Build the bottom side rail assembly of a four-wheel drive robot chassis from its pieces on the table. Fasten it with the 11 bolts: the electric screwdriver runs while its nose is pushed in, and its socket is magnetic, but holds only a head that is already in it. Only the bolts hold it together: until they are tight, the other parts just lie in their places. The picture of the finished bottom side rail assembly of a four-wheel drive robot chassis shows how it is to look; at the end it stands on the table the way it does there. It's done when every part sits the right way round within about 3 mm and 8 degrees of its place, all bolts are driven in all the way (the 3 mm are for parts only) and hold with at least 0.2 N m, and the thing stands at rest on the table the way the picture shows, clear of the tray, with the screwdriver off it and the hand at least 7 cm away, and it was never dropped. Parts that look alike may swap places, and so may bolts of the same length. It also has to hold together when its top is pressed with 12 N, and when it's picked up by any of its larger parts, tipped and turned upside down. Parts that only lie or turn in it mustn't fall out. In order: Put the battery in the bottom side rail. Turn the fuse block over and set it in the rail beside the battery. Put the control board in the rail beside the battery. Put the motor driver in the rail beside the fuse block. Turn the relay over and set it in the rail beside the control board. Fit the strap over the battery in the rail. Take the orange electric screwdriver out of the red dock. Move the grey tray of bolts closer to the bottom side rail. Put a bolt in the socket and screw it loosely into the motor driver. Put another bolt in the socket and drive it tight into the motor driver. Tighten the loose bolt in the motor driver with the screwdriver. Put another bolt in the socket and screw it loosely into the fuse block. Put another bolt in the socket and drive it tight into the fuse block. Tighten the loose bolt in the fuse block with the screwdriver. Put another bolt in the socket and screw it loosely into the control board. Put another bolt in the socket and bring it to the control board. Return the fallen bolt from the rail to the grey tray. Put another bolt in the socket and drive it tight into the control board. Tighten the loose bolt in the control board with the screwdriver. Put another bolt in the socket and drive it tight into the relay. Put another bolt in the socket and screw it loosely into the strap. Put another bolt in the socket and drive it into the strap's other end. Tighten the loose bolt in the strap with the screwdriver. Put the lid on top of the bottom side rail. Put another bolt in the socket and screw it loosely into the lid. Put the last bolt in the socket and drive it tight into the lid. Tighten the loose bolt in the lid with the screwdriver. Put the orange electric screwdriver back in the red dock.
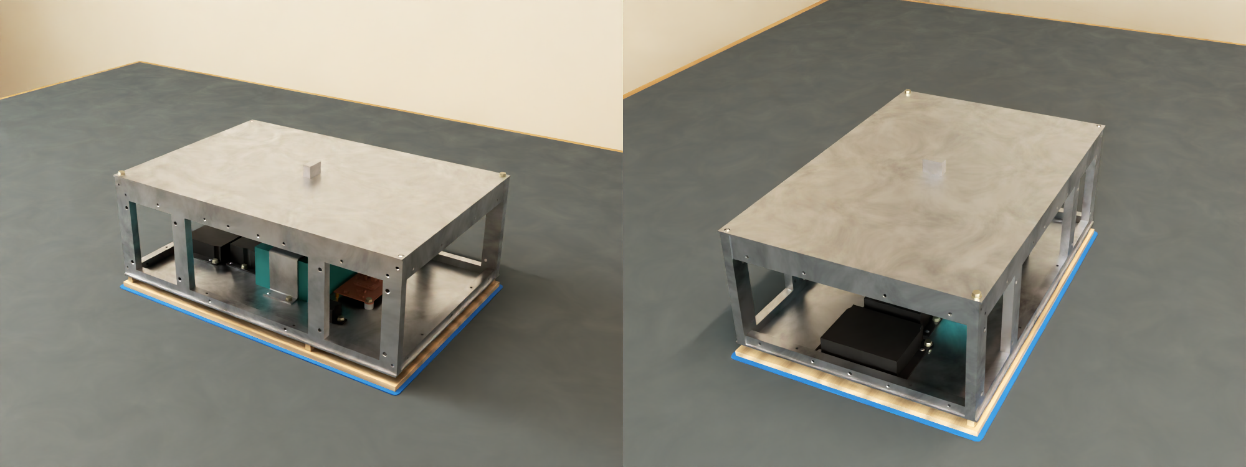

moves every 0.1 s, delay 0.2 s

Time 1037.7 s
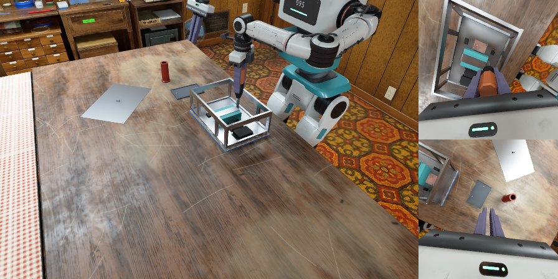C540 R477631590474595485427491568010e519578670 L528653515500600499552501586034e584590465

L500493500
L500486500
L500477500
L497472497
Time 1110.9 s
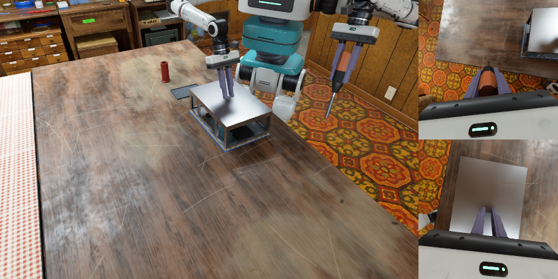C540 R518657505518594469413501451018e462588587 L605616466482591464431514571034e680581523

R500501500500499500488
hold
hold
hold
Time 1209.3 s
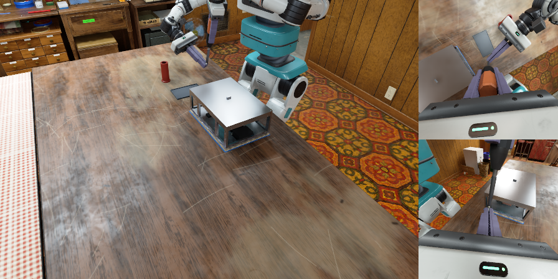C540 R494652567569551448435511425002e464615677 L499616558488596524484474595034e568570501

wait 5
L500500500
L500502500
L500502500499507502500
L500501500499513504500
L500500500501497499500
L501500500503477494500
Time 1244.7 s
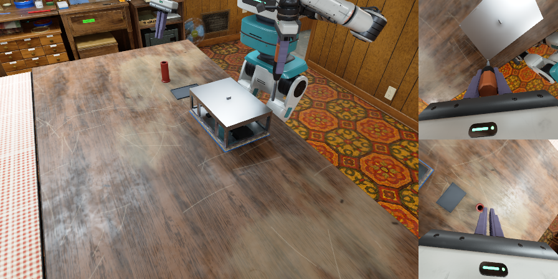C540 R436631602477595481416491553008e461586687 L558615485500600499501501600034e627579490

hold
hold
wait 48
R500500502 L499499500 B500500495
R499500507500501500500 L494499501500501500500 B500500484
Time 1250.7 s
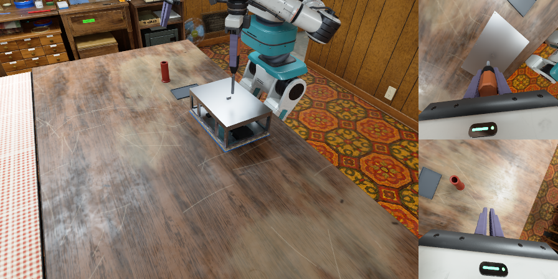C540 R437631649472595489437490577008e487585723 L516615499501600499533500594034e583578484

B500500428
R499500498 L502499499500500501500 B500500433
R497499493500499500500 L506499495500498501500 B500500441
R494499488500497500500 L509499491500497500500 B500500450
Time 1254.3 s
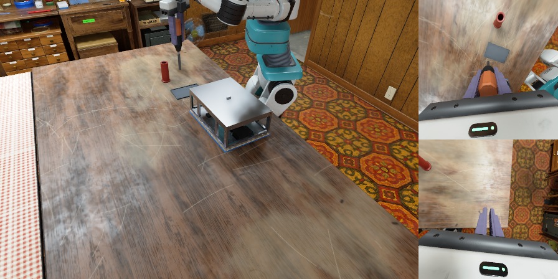C540 R453631691470595498464490593008e523587745 L461620560501600499558500581034e513571509

L477505543501499501500
L476504543
L475505543500499500500
L476505541500499501500
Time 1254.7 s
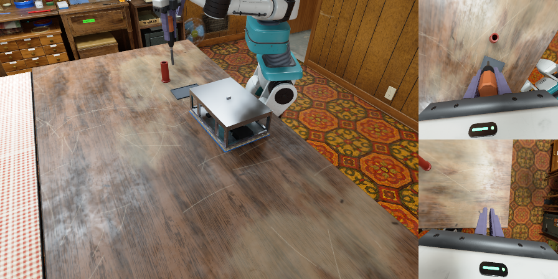C540 R453631691470595499464490593008e523587745 L451622579501600500557500582034e502571526

L479504537500499501500
L483502530
L488500520
L492499511
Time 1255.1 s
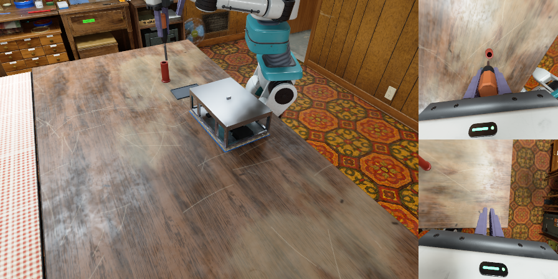C540 R453631691470595499464490593008e523587745 L442625595501600499556500583034e496571545

hold
hold
L500499500
hold
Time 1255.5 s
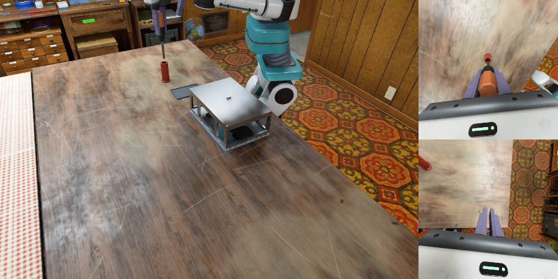C540 R453631691470595498464490593008e523587745 L440625598501600499556500583034e495571548

hold
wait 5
L500502500
L499507500
L499513500
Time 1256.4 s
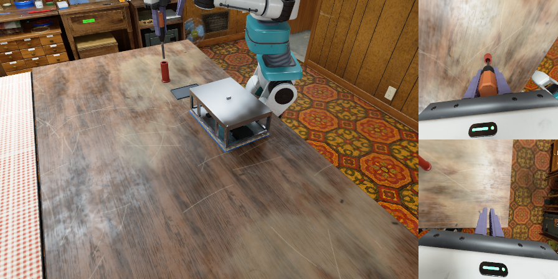C540 R453631691470595498464490593008e523587745 L440625598500600499556500583034e495571548

L500517500
L500522500
L500526501
L500528501
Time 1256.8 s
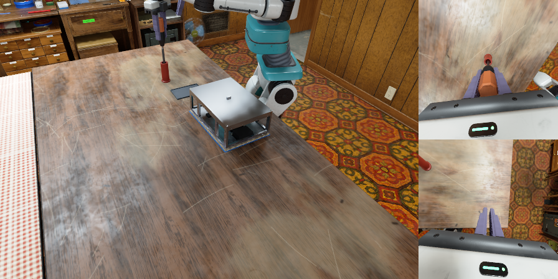C540 R453631691470595498464490593008e523587745 L439633598500600499556500583034e494575547

L500528501
L501527501
L501525501
L500518500
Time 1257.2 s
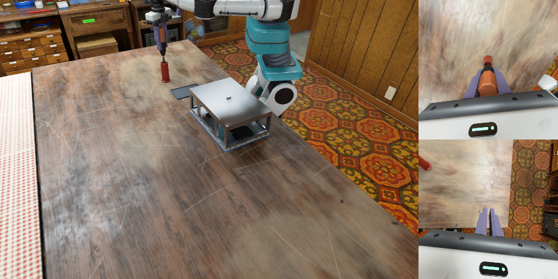C540 R453631691470595498464490593008e523587745 L440645599501600499556500583034e494580547

L500512500
L500508500
L500506500
L499505500
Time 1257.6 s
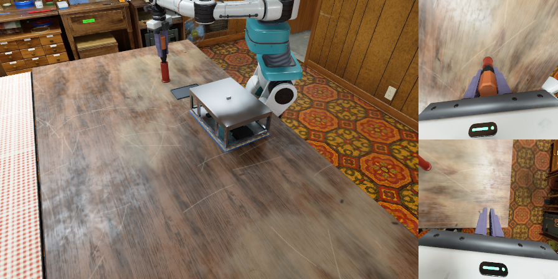C540 R453631691470595498464490593008e523587745 L440653599501600499556500583034e494585547

L499504500
hold
hold
L499500501
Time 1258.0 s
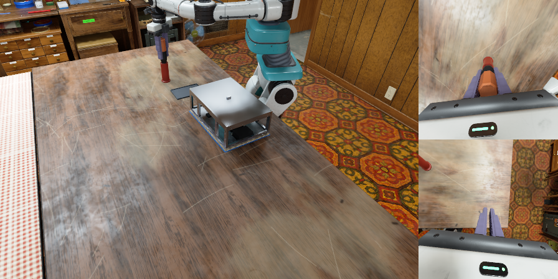C540 R453631691470595498464490593008e523587745 L440655598501600499556500583034e494586547

hold
hold
hold
L499501501501499501516
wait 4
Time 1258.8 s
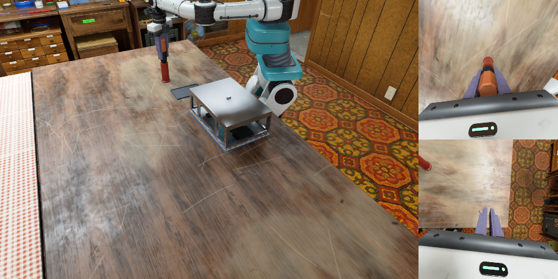C540 R453631691470595498464490593008e523587745 L440655598501600499555500583034e494586546

hold
hold
hold
hold
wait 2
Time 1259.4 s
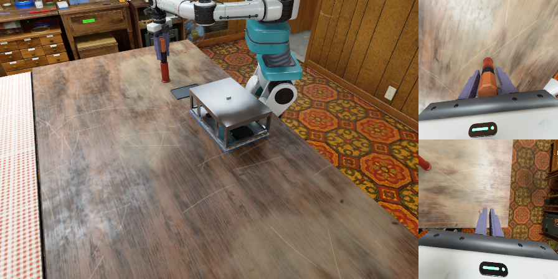C540 R453631691470595498464490593008e523587745 L439655599500600500555500583050e494586547

hold
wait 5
L500497500
L500491500
L501483500
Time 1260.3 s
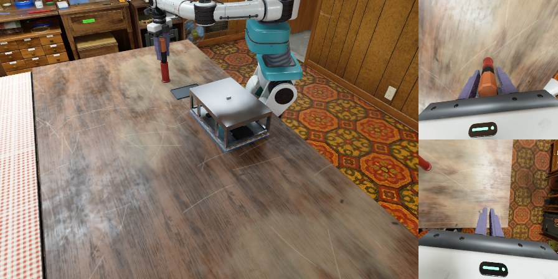C540 R453631691470595498464490593008e523587745 L439655599500600500555500583050e494586546

L501474500
L501464500
L500456500
L501454500
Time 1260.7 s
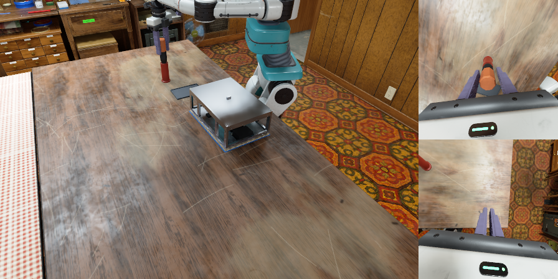C540 R453631691470595498464490593008e523587745 L440646599500600500555500583050e494582546

L501458499
L500467499
L500478500
L500488501
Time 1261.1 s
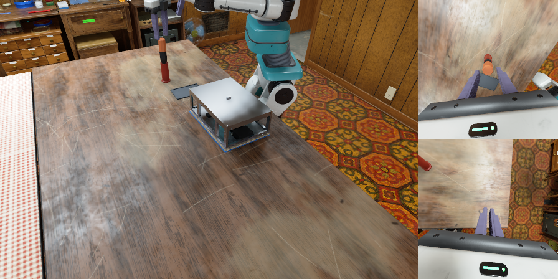C540 R453631691470595498464490593008e523587745 L440627598500600500555500583050e495573547

hold
hold
hold
hold
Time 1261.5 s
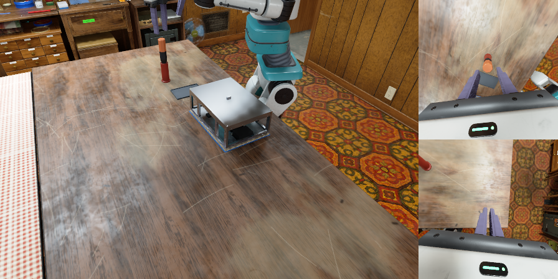C540 R453631691470595498464490593008e523587745 L440623599500600500555500583050e495570549

hold
hold
hold
hold
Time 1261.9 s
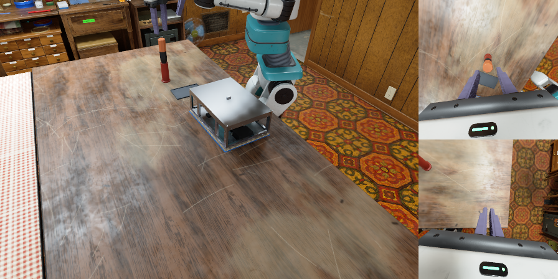C540 R453631691470595498464490593008e523587745 L440623599500600500555500583050e495570549

hold
hold
hold
hold
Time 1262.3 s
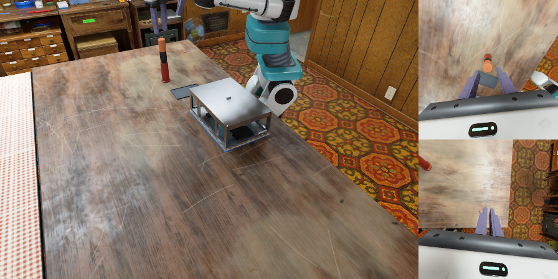C540 R453631691470595498464490593008e523587745 L440623599500600500555500583050e495570549

done
